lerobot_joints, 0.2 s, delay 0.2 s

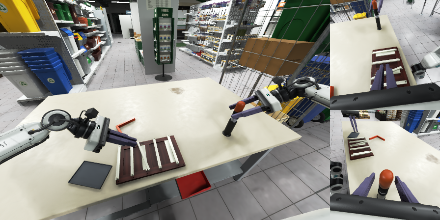R joints 60 82 -61 64 -44 78 -83, 490 -494 171, 40 64 -65, 85 -53 0, 70. L joints 72 44 -79 98 -68 55 -51, 471 29 131, -2 -74 -67, -100 3 0, 8. Torso joints 313. Base. Head -16 38. Camera 153 -24 535, 76 -22 -61, -28 -96 0
{"right_j1.pos": 59.8, "right_j2.pos": 81.7, "right_j3.pos": -61.0, "right_j4.pos": 64.2, "right_j5.pos": -44.4, "right_j6.pos": 77.9, "right_j7.pos": -83.3, "right_grip.pos": 55, "left_j1.pos": 72.0, "left_j2.pos": 44.4, "left_j3.pos": -78.8, "left_j4.pos": 97.5, "left_j5.pos": -67.7, "left_j6.pos": 55.2, "left_j7.pos": -50.9, "left_grip.pos": 6, "t1.pos": 312.8, "forward.pos": 0.0, "left.pos": 0.0, "turn_left.pos": 0.0, "pan.pos": -16.0, "tilt.pos": 37.9}

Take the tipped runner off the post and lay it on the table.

{"right_j1.pos": 61.6, "right_j2.pos": 82.7, "right_j3.pos": -59.8, "right_j4.pos": 61.4, "right_j5.pos": -45.1, "right_j6.pos": 82.6, "right_j7.pos": -83.7, "right_grip.pos": 55, "left_j1.pos": 72.0, "left_j2.pos": 44.4, "left_j3.pos": -78.8, "left_j4.pos": 97.5, "left_j5.pos": -67.7, "left_j6.pos": 55.2, "left_j7.pos": -50.9, "left_grip.pos": 7, "t1.pos": 312.8, "forward.pos": 0.0, "left.pos": -0.2, "turn_left.pos": 0.0, "pan.pos": -15.9, "tilt.pos": 37.9}
